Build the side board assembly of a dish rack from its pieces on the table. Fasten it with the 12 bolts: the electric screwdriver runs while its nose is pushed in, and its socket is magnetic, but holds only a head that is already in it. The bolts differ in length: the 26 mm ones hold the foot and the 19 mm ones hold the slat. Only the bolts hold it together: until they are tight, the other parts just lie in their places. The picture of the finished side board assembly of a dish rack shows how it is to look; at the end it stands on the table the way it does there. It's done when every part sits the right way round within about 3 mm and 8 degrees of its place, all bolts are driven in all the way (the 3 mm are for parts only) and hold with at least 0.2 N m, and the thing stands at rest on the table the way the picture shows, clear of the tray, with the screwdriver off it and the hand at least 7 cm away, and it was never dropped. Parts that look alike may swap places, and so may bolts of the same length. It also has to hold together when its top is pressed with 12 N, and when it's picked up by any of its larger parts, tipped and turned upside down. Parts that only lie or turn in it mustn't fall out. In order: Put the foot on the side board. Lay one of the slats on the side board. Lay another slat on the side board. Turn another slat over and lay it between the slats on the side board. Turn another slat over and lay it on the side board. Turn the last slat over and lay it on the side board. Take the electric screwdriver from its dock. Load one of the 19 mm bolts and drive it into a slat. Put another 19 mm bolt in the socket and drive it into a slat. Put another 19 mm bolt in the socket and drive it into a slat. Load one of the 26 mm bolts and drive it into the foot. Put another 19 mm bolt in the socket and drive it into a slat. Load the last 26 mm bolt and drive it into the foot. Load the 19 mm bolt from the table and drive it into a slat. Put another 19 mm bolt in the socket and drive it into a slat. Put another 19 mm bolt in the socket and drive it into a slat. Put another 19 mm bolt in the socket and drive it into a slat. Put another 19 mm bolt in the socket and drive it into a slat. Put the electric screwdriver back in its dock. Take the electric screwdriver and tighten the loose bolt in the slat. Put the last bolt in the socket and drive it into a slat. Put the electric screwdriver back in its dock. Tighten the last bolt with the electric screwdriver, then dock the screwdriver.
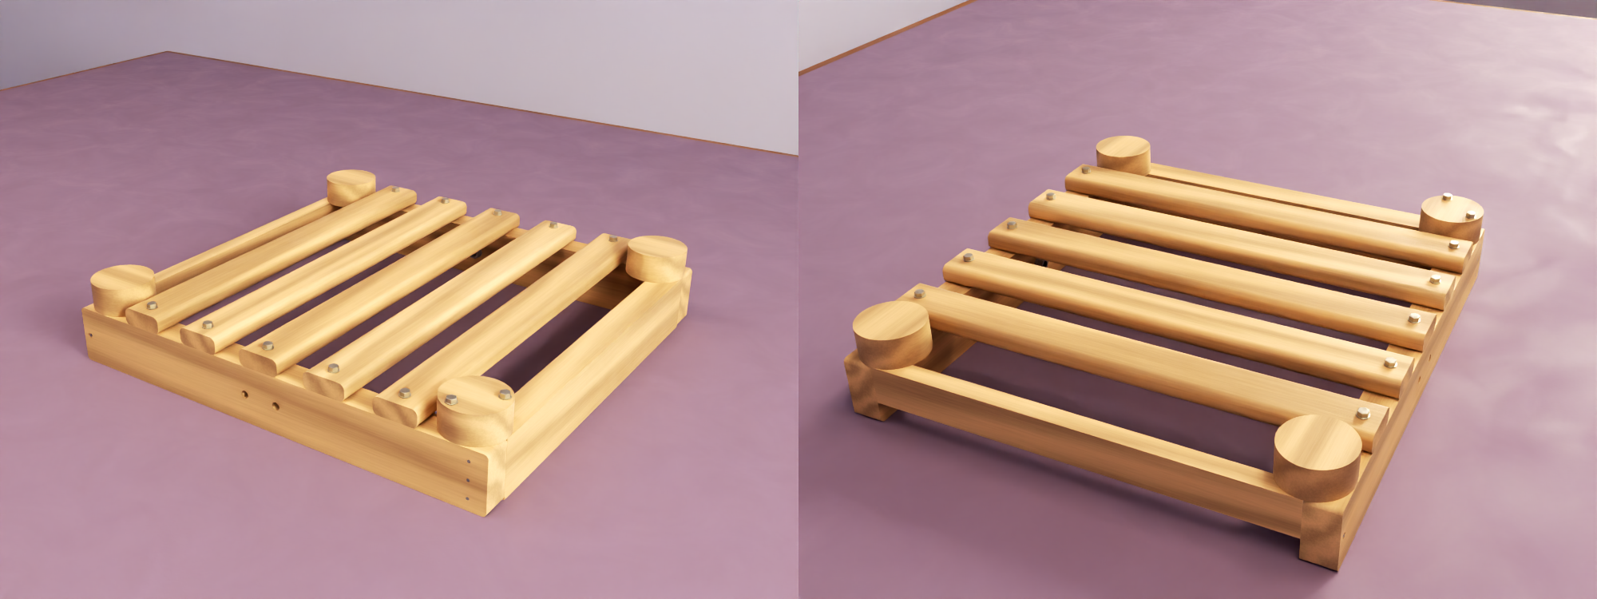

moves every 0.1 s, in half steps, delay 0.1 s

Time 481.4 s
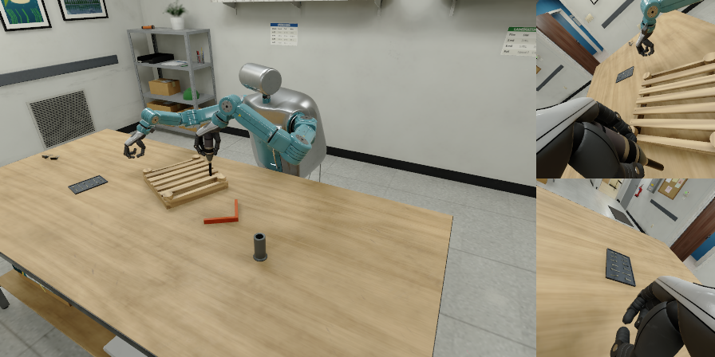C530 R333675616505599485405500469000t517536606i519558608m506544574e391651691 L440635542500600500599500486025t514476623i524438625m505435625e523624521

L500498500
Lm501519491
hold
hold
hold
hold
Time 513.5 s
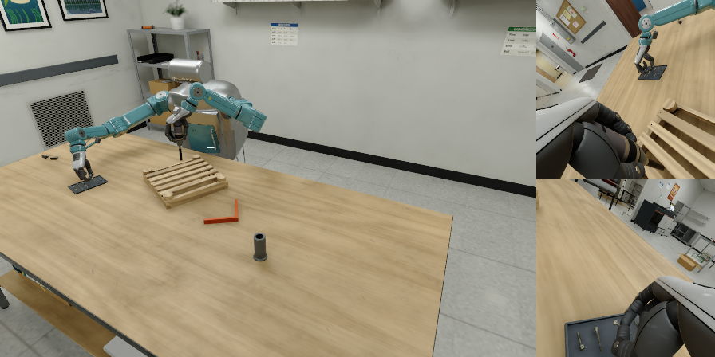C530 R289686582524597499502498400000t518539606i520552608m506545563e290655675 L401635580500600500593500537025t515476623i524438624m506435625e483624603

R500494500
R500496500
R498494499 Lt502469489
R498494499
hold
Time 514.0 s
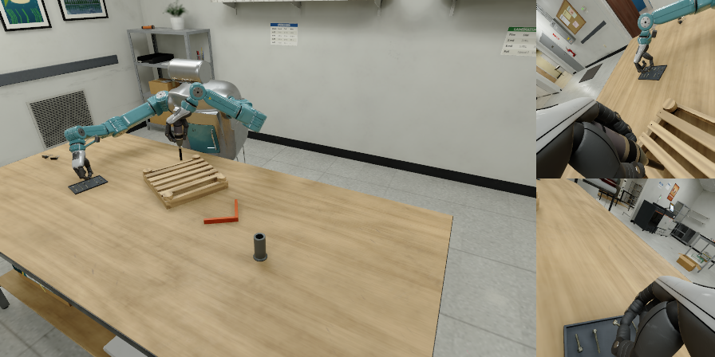C530 R289684582524597499502498400000t518539606i520552608m506545563e290654674 L401635580500600500593500537025t515476623i524438624m506435625e483624603

hold
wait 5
Re495494504
Re488484507
Re485474509
Re485470509
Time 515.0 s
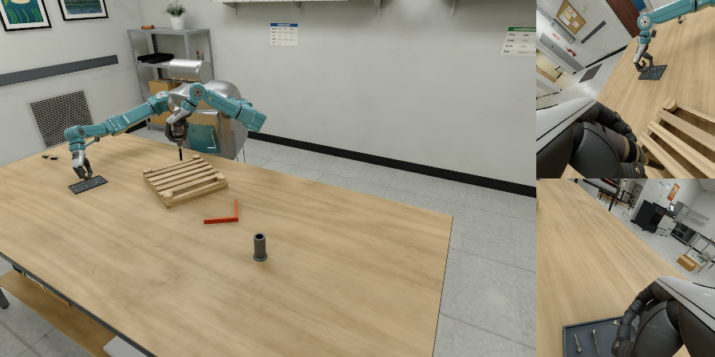C530 R289684582524597499502498400000t518539606i520552608m506545563e289652675 L401635580500600500593500537025t514476623i524438624m506435625e483624603

Re486468510 Lt503469489
Re487468508
Re488466507
Re491466506
Re493468503
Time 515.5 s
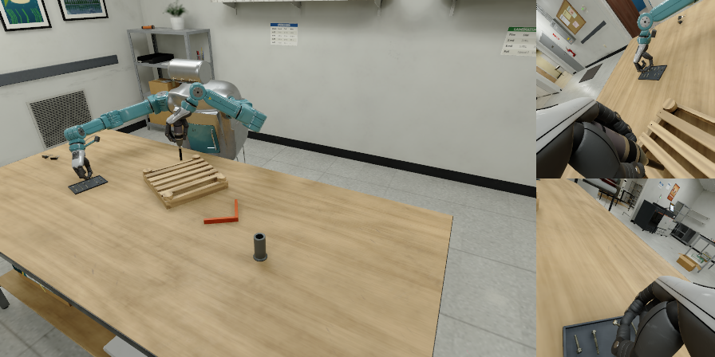C530 R289684582524597499502498400000t518539606i520551608m506545563e286644677 L401635580500600500593500537025t515476623i524438624m506435625e483624603

Re494468501
Re496468502
Re497468501
hold
hold
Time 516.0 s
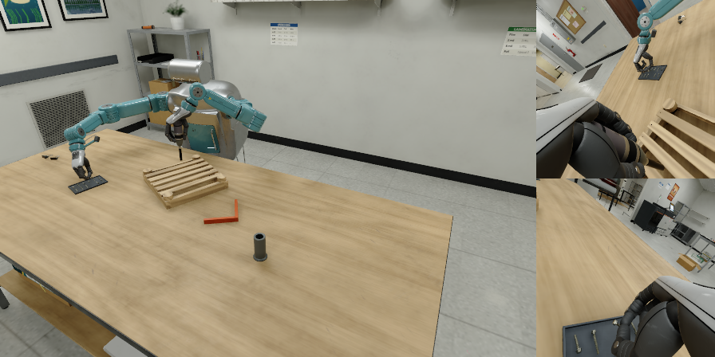C530 R289684581524597499502498400000t518539606i520551608m506545563e284635677 L401635580500600500593500537025t515476623i524438624m506435625e483624603

hold
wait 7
R502500501
R502498504499500497500 L494496506500502500500
R505496508501500496500 L488492511501506503500
R507492514500502493500 L475486520501512506500
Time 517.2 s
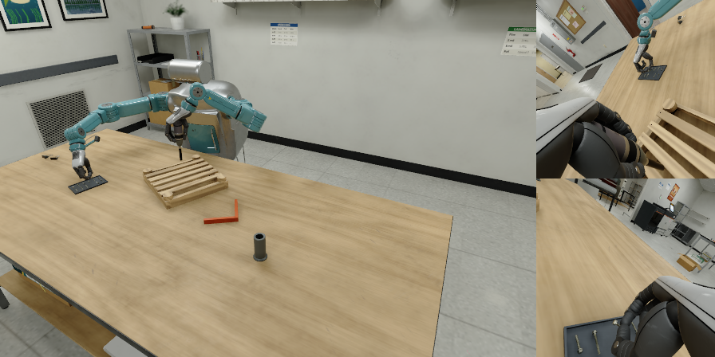C530 R289683582525597498502498400000t518539606i520551608m506545563e284635678 L400635580500600500593500537025t515476623i524438624m506435625e482624603

R512490518500502488500 L464484529501516506500
R515486522503502485500 L453478539502520508500
R519486526502502482500 L445474548502524511500
R523482534501502479500 L437472557503530514500
R525482538504502476500e483496537 L430472564502534516500
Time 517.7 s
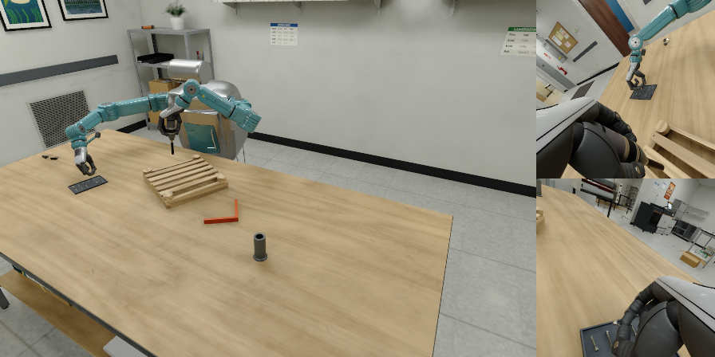C530 R293680587535594499500499400000t518539606i520551608m506545563e281635683 L390630589493600502597506522025t515476623i524438624m506435625e475623601

R529482543504502472500 L425476568499534516500
R531480547504502469500 L422482571499534516500e445500497
R536480555503502466500 L422486571499534516500
R540480560505504463500 L422488571498534518500
R545482563506504458500 L422492568498532518500
